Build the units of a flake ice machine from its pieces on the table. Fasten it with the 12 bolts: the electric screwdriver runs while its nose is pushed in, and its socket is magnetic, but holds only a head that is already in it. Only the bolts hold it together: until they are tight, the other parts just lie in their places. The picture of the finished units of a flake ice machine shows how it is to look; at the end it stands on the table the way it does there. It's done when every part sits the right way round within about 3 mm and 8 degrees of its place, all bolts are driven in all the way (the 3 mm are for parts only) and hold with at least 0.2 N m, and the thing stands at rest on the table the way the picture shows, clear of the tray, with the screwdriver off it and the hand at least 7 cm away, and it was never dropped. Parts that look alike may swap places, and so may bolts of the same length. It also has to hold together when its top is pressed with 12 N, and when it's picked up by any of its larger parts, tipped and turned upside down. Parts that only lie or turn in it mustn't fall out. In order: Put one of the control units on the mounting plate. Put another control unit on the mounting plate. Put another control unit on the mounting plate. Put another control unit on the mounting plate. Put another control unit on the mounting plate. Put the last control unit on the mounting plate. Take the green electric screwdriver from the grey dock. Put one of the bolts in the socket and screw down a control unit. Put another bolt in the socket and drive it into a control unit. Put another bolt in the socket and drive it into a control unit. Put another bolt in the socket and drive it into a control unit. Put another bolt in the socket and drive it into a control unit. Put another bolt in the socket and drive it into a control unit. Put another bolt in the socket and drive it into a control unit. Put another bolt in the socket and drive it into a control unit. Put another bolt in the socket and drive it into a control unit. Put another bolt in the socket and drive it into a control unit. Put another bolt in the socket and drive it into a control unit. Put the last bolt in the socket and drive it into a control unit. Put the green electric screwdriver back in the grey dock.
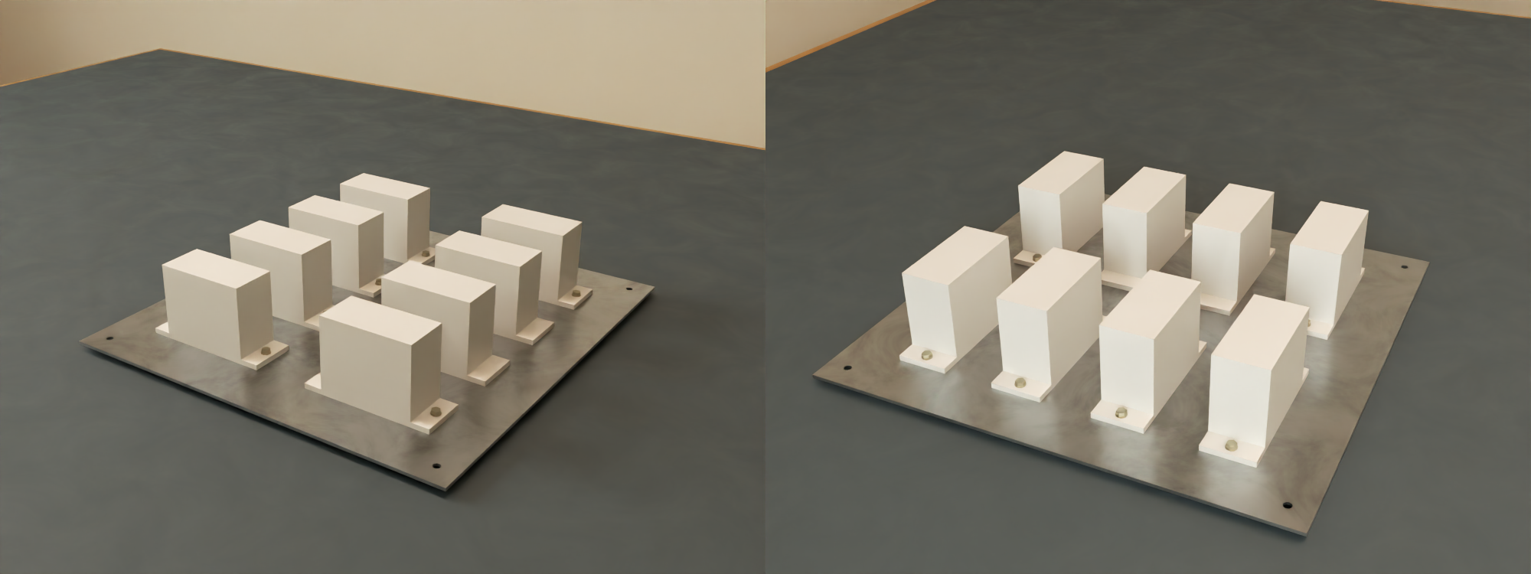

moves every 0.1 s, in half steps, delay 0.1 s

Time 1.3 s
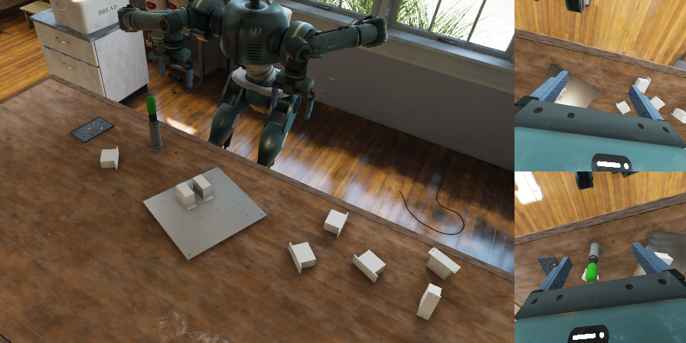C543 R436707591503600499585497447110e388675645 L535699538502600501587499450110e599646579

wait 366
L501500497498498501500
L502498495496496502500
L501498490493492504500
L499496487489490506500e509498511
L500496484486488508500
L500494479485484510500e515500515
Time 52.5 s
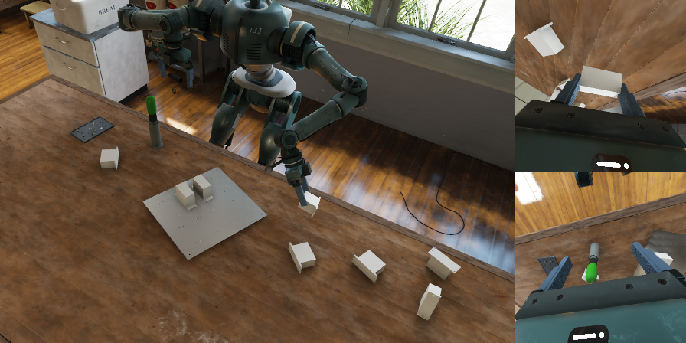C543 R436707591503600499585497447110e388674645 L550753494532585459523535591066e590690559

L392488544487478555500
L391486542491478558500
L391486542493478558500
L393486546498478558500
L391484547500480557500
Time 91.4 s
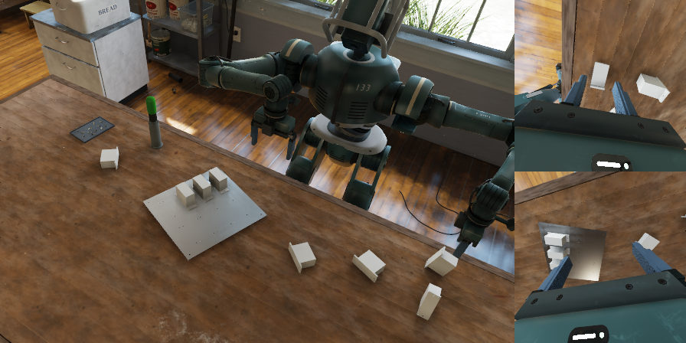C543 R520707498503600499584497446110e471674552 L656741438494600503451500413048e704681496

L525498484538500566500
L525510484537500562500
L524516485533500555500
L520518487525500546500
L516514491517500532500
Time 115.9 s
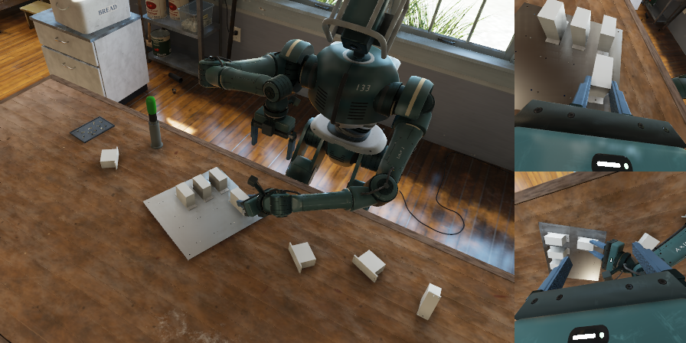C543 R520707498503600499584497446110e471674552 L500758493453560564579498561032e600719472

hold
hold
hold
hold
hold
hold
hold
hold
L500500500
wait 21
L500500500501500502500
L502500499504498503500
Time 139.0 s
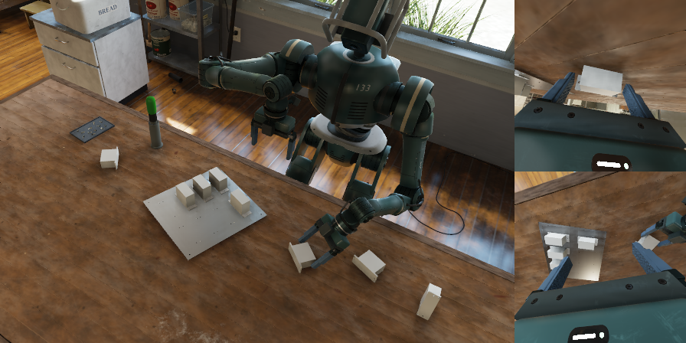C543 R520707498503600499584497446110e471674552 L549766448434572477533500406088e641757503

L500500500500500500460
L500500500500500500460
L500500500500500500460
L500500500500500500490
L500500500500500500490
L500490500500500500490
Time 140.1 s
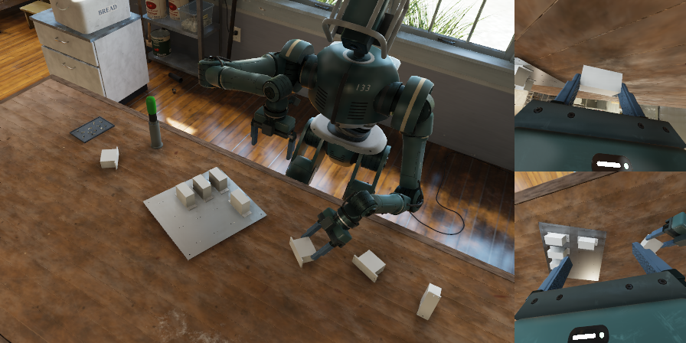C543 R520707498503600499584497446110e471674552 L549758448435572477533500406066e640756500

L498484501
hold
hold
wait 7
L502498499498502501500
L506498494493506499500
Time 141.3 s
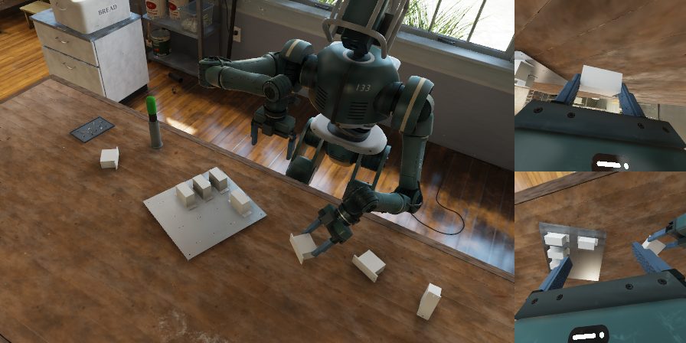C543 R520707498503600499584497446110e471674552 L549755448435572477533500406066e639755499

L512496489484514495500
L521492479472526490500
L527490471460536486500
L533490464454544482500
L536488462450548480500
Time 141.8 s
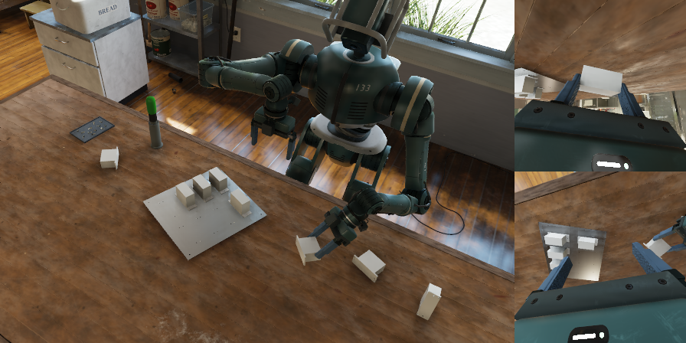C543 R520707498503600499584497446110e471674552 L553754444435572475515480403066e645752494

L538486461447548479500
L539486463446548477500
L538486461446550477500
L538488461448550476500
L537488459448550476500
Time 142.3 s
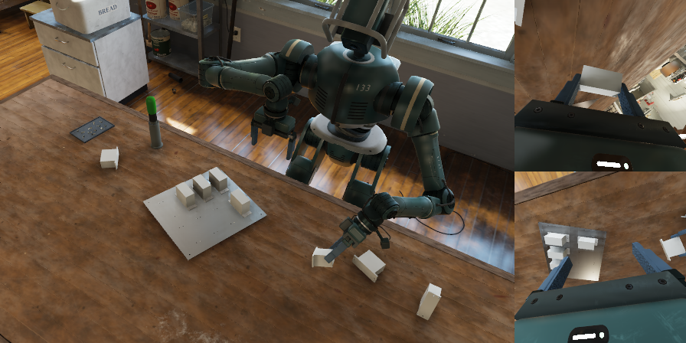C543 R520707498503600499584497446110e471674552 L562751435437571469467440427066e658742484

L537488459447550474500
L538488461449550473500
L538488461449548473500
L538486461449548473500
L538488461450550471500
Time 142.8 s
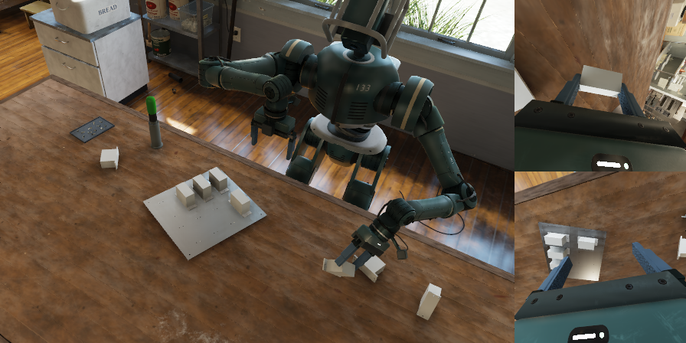C543 R520707498503600499584497446110e471674552 L572749425438570464430430483066e668731479

L536488462451550470500
L536486462451550470500
L538486461451550470500
L539486463453548469500
L534488466457544471500
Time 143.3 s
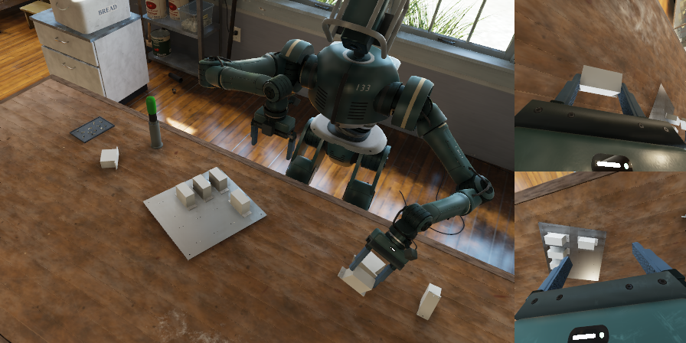C543 R520707498503600499584497446110e471674552 L582746414440570461421458545066e675721476

L529490470463538475500
L523492476471530480500
L519492480477524483500
L514496488484516488500
L508498493490510494500
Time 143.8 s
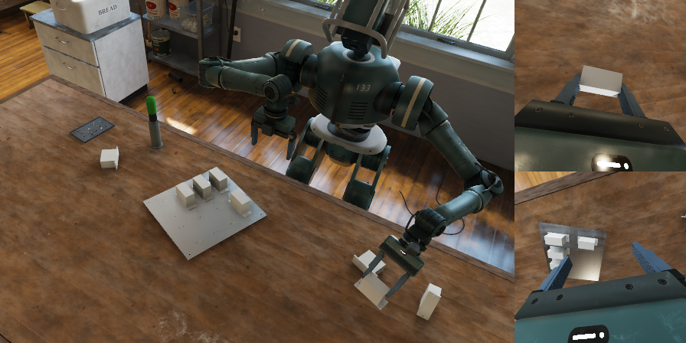C543 R520707498503600499584497446110e471674552 L590744407442570458435492576066e678715475

hold
hold
L500498500
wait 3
B500499500
B500497500
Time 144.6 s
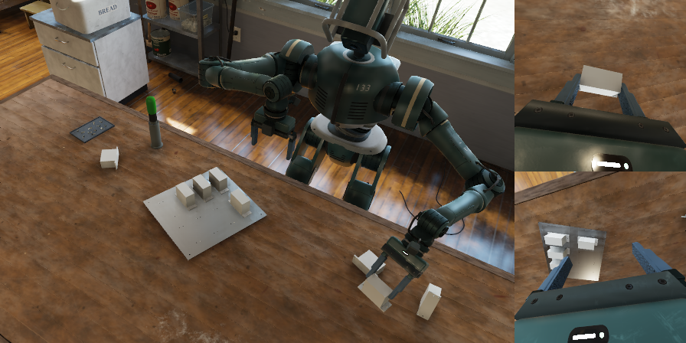C543 R520707498503600499584497446110e471674552 L591744406442569457439497579066e679714476

B500494500
B500492500
B500489500
B500487500
B500484500
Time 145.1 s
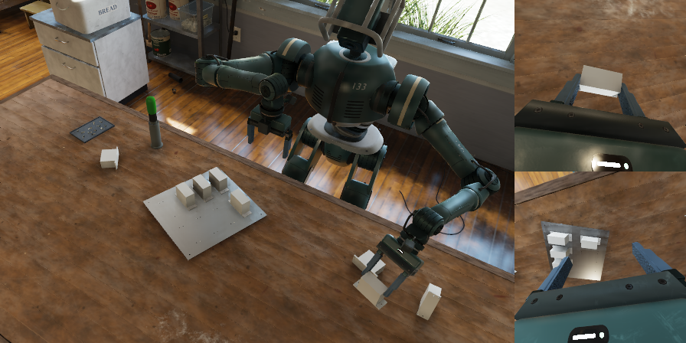C543 R516707500503600499584497446110e468674554 L587744408442569457439497579066e676714477

B500482500
B500480500
B500478500
B500475500
B500473500
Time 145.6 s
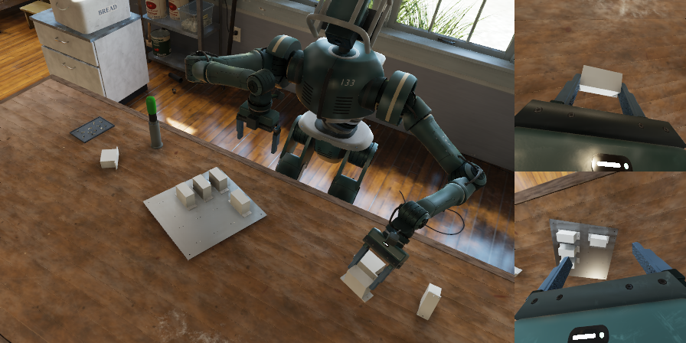C543 R508707505503600499584497446110e460674559 L579744413442569457439497579066e668714482

B500471500
B501469500
B501468500
B500466500
B500465500
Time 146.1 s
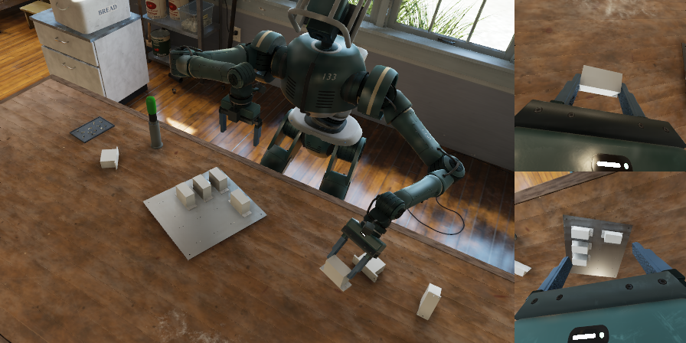C543 R494707513503600499584497446110e447674567 L565744421442569457439497579066e654714490

B500463500
B500462500
B500461500
B500461500
B500460500
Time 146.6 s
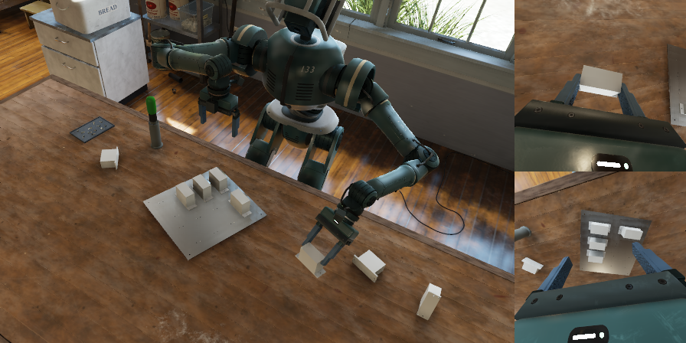C543 R477707524503600499584497446110e430674577 L548743432442569457439497579066e638714500

B500459500
B501458500
B501458500
B500459500
B500459500
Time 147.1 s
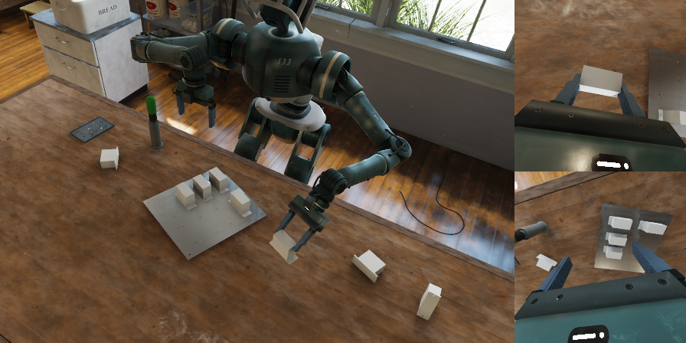C543 R458707535503600499584497446110e411674588 L529744443442569457439497579066e619714511

B500459500
B500459500
B500459500
B500460500
B500461500
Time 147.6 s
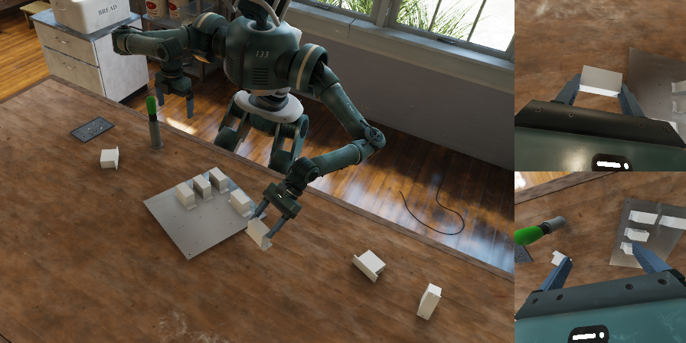C543 R440707546503600499584497446110e393674599 L511743454442569457439497579066e601714522

B500462500
B500464500
B501465500
B501466500
B500468500
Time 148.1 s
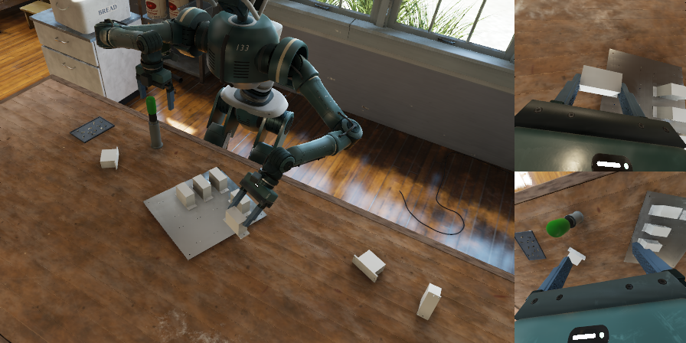C543 R423707556503600499584497446110e376674610 L494743464442569457439497579066e584714533

B500470500
B500472500
B500473500
B500475500
B500477500
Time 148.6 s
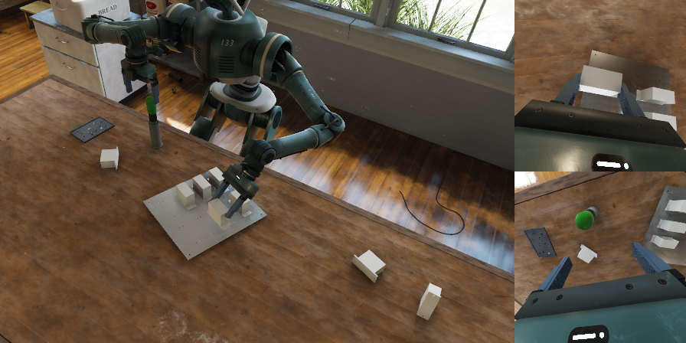C543 R410707564503600499584497446110e363674618 L481744472442569457439497579066e570714541

L500500500 B500480500
B500482500
B500484500
B500487500
B500490500
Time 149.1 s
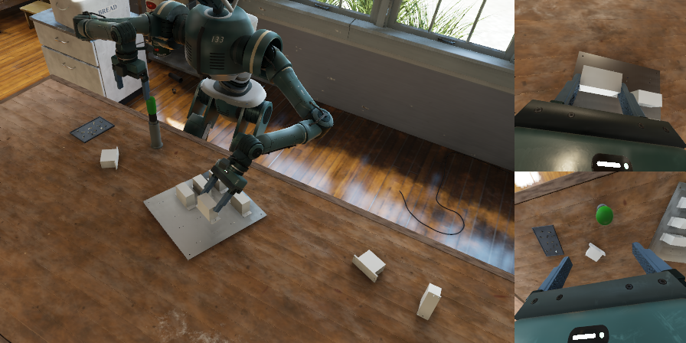C543 R401707569503600499584497446110e354674623 L473744477442569457439497579066e561714546

B500492500
B500494500
hold
hold
hold
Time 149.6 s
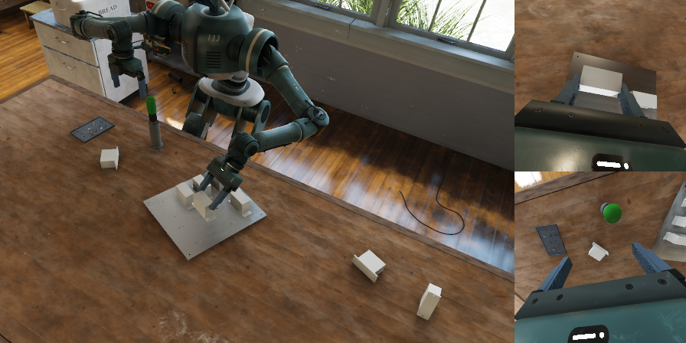C543 R399707570503600499584497446110e350674625 L470744478442569457439497579066e558714548

hold
hold
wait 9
L502504499
L508518498
L511536496
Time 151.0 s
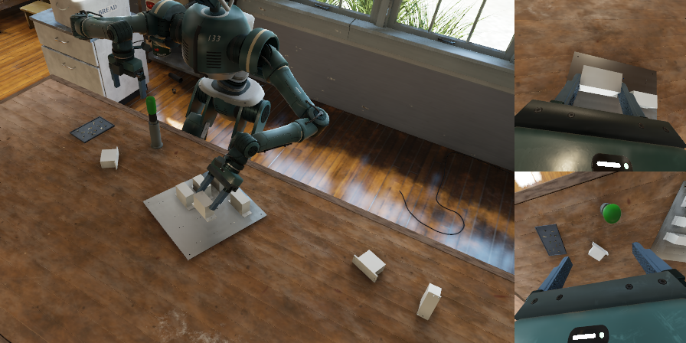C543 R399707570503600499584497446110e350674625 L470744478442569457439497579066e558715548

L508546498
L502548499
L500542500499500498500
L500534500
L500522500
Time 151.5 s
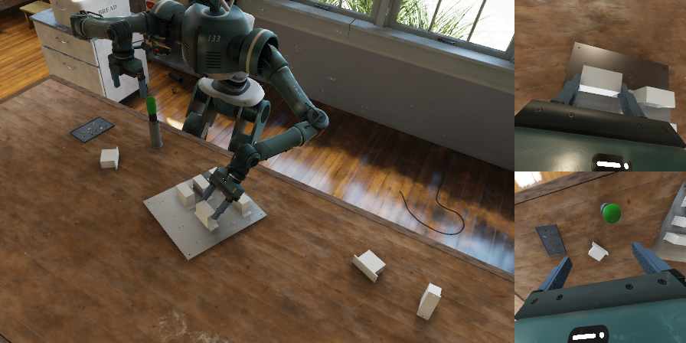C543 R399707570503600499584497446110e350674625 L471755478442570457439498579066e558718550

L500514500
hold
hold
hold
hold
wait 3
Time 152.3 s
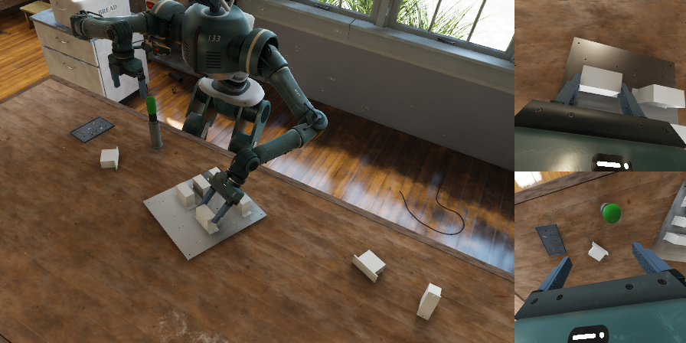C543 R399707570503600499584497446110e350674625 L471758478443570457439498579066e558719550

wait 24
L501502502
L501506502
L503508501501500502500
L503508501
L501506502
L501504502
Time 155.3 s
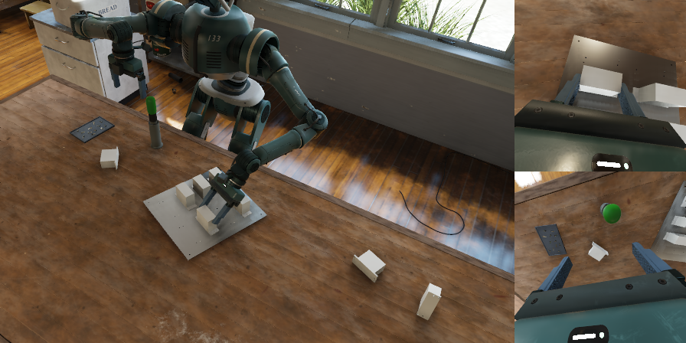C543 R399707570503600499584497446110e350674625 L472760478442570458439497579066e558719551

L500504500
L500504500
hold
L501504502
hold
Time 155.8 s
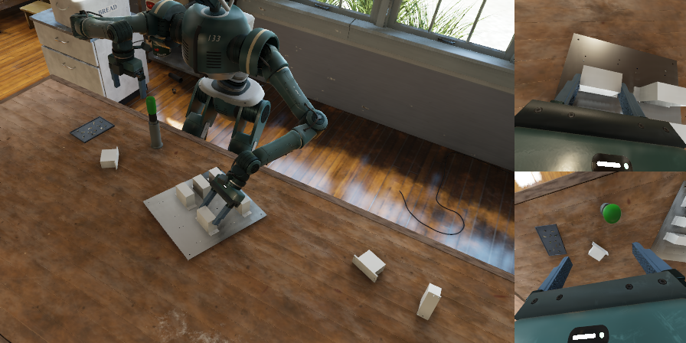C543 R399707570503600499584497446110e350674625 L472761478442569458439497579066e558719551

hold
L500504500
hold
hold
hold
hold
hold
hold
hold
hold
hold
hold
hold
hold
hold
hold
hold
hold
hold
hold
hold
hold
hold
hold
hold
hold
hold
hold
hold
hold
hold
hold
hold
hold
hold
hold
hold
hold
hold
hold
L500504500500500500500
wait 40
R499502498500502500478 L500504500500500500516
R498504496501510497500e498488505
R494508494501522497500e497482511
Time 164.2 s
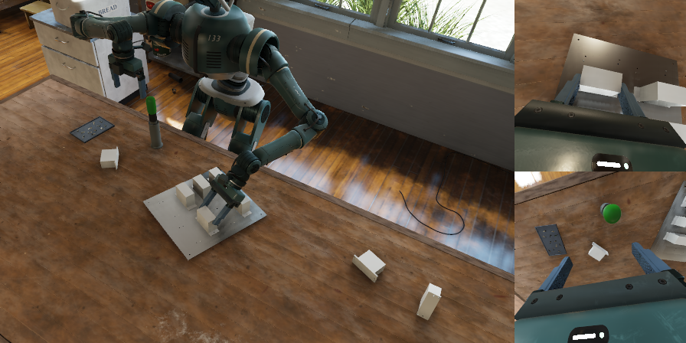C543 R399707570503600499584497446104e350674625 L472761478442569457439497579069e558720551

R489516492502542495500
R486526487504560491500
R482528485505572488500
R481530483507578487500 L500498500
R481530483509580488500e492510511 L504490503
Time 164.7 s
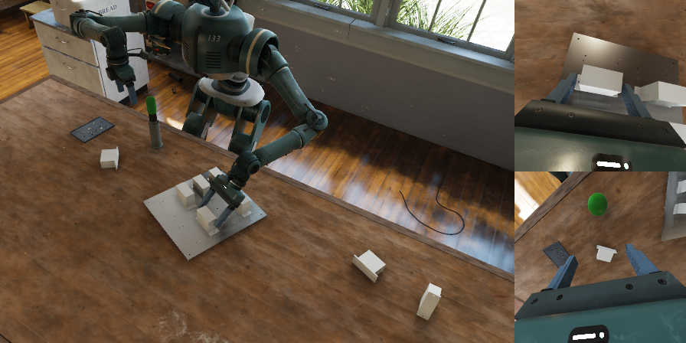C543 R396712567509600499554494416088e349674627 L472761478442569457439497579082e558720551

R480532481512580489500 L509480509
R480530481513578491500 L518462515
R481530483515578490500 L522446524501502497500
R481530483517578489500 L523438533500508488500
R480530484519578489500 L518438545501514481500
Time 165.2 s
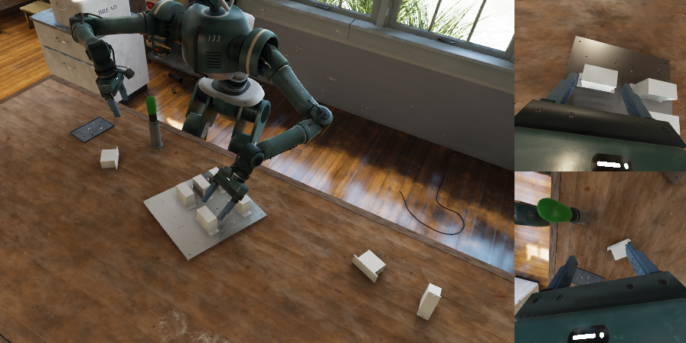C543 R390720563519598500485503401088e348678629 L475754481442569457439498579082e563714552

R479530482520578491500 L510436559501520472500
R480528481522576490500 L504434573500528463500
R481530483525576491500 L502432581502534458500
R481530483526576493500e503506496 L499430585505538456500
R481530483527576492500 L497430586508540457500e455492461
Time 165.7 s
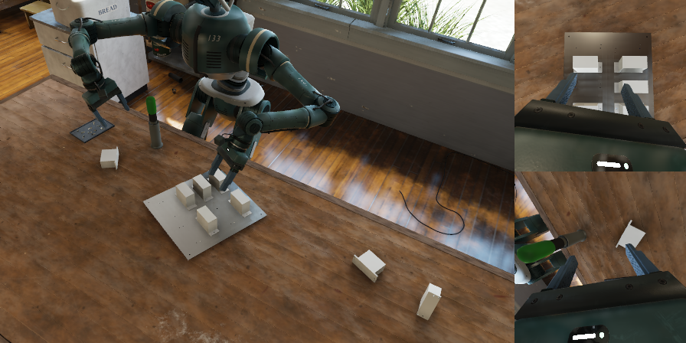C543 R384728559529596502426524437088e348682629 L478736497455583468457512590082e566705550

R480530481529574491500e504510491 L497430586509542458500
R480534481532574492500 L498432588512544459500
R480528481533574493500 L499426585514544463500e442460450
R480532484536572494500e508514486 L499432581514542467500e450444455
R480528484537570493500 L500434571514536472500e456436465
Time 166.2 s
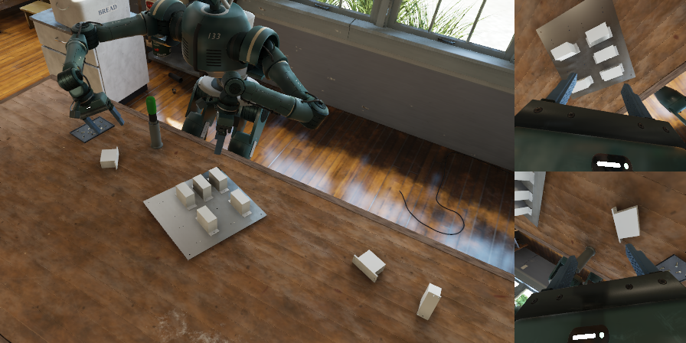C543 R379736555539592505408538506088e349686626 L478718519480597487498513599082e553699539

R480524481537570493500 L500444557514530476500e462436477
R481530483540570494500e513514479 L500460546513524482500e476440486
R481532483540568494500 L499474530509516488500e487454493
R482534485543568495500 L501486518505510493500
R481524483543564495500 L500490509e497484499
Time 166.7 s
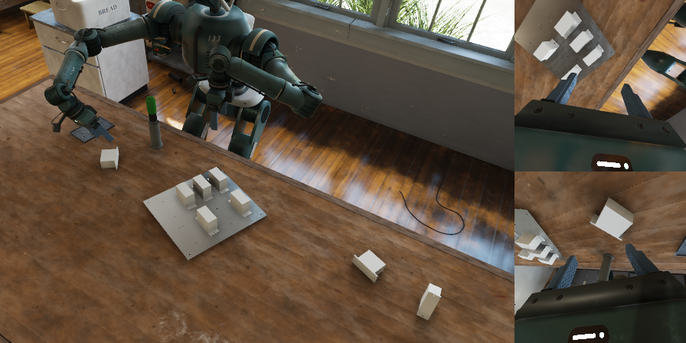C543 R375744551549586509436529571088e353689620 L479705533498600500524501597082e545684534

R484526484541558496500 L500500504502502499500
R485522485535548497500
R488518491528538496500
R492512493519524497500
R495508496511514499500
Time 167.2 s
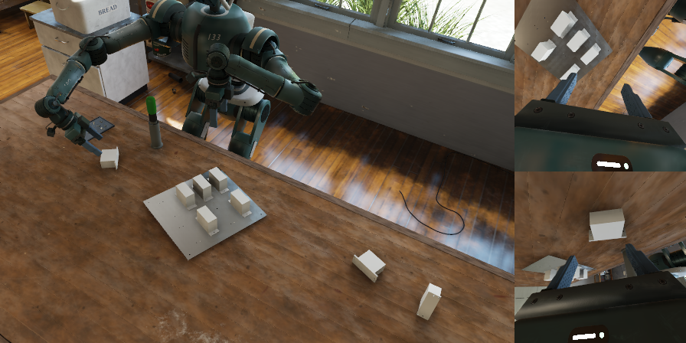C543 R371749548558581511479502598088e359692613 L478704534499600501526499597082e545682534

R498502496504506500500
hold
R500500500
hold
hold
hold
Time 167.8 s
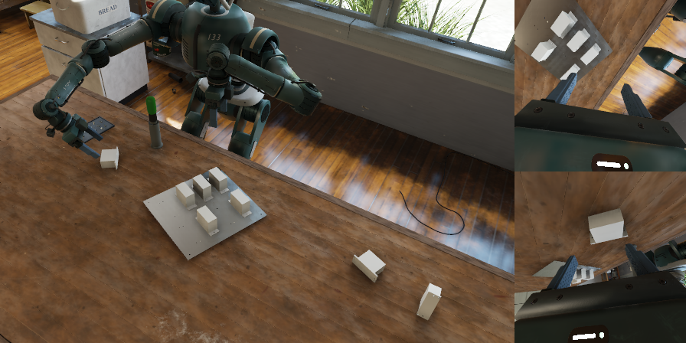C543 R370750547560580511486497599088e361693611 L478704534499600501526499597082e545682534

B500497500
B500490500
B500482500
B500478500
B500481500
B501489500
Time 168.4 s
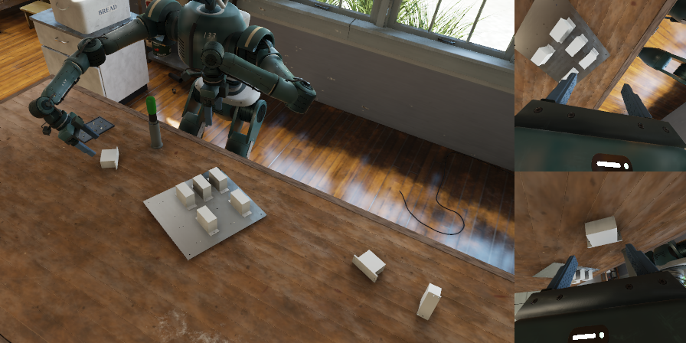C543 R365750550560580511485497599088e356693614 L473704537499600501526499597082e540682537

hold
hold
hold
hold
hold
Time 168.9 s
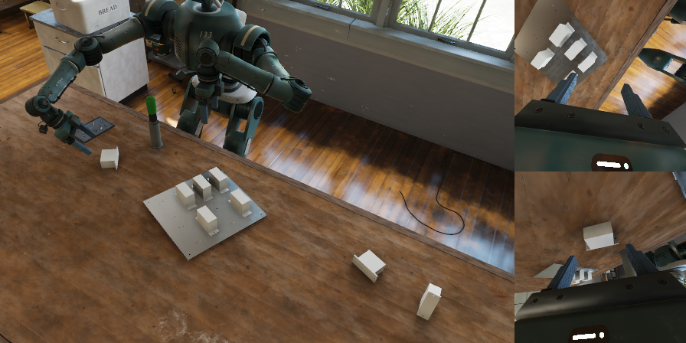C543 R363750551560580511485497599088e353693615 L471704538499600501526499597082e537682538

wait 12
R500502500
R504510500
R510522501
R517540502
R520552503
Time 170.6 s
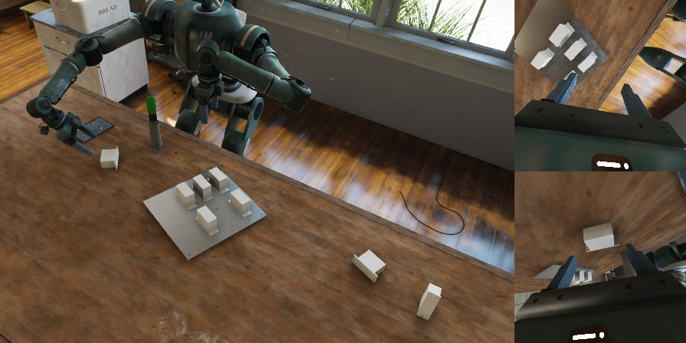C543 R364752551560579512485497599088e353694615 L471704538499600501526499597082e537682538

R524552503
R524544503500498500500
R523536501
R520528503
R513518502
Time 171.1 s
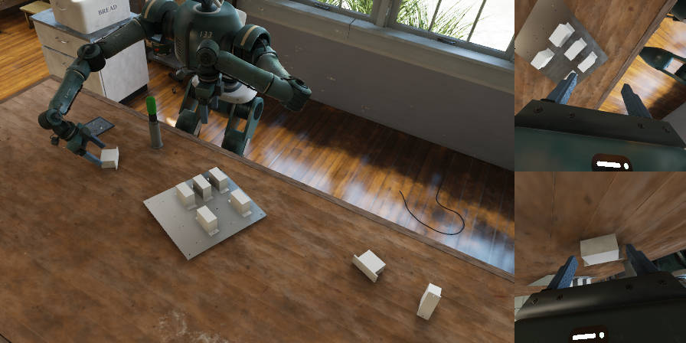C543 R370764552560579512484497599088e355700615 L471704538499600501526499597082e537682538

R506510503
R504506500
R502502499
hold
hold
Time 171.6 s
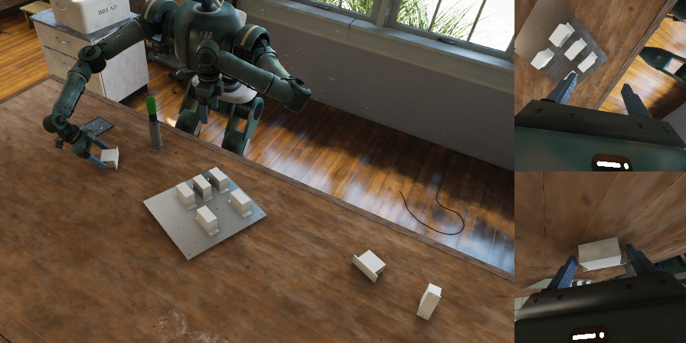C543 R372767552560579512485497599088e355702616 L471704538499600501526499597082e537682538

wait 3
R500500500500500500460
R500500500500500500460
R500500500500500500460
R500500500500500500460
R500500500500500500460
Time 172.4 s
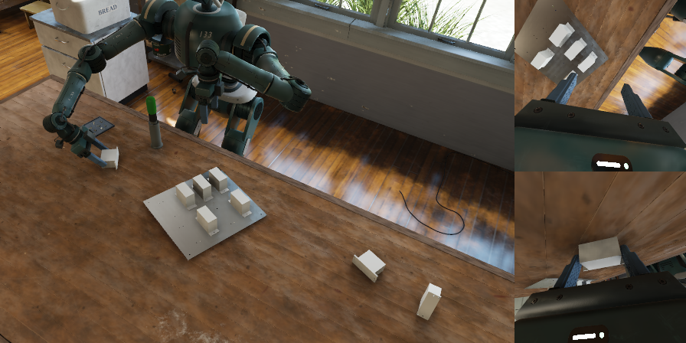C543 R372767552560579512485497599067e355702616 L471704538499600501526499597082e537682538

R500500500500500500490
R500500500500500500490
R500494500500500500490
R500484500
R500468500
R500452500
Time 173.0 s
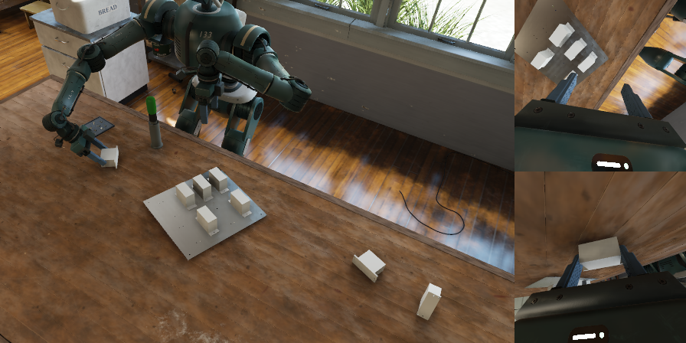C543 R372765552559580512485497599066e354701616 L471704538499600501526499597082e537682538

R500450500
R500462500
R501480502
hold
R500498500
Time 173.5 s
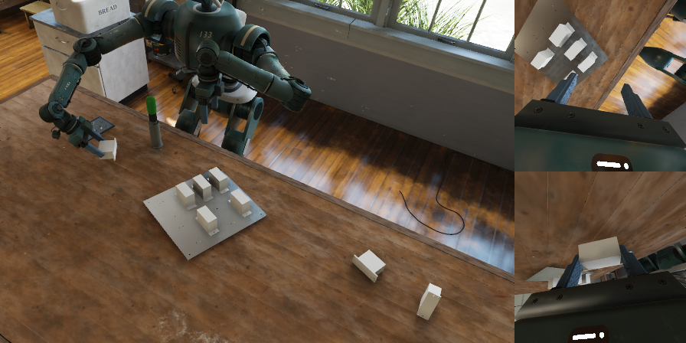C543 R372756552559580512485497599066e351696618 L471704538499600501526499597082e537682538

R500498500
hold
hold
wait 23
R502494492496500505500 L506500494
R506488483489498513500 L516500484e518494508
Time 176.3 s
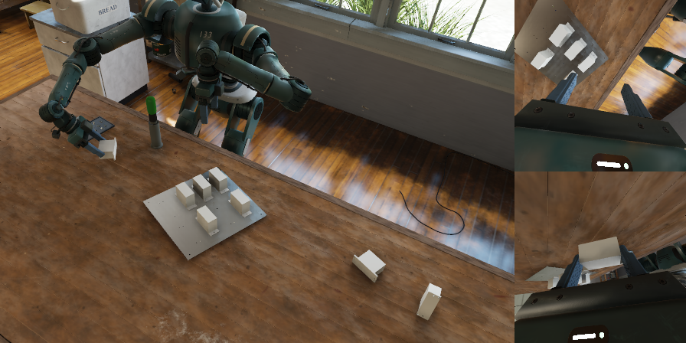C543 R372756552559580512485497599066e351696618 L471704538499600501526499596082e537682538

R513476465477494529500 L534500466e537484518
R522464449467492543500e489442506 L550500450e552478528
R529454436460488556500 L564502437e555480534
R529448429460486563500 L571500429
R529438425460486568500 L568498428
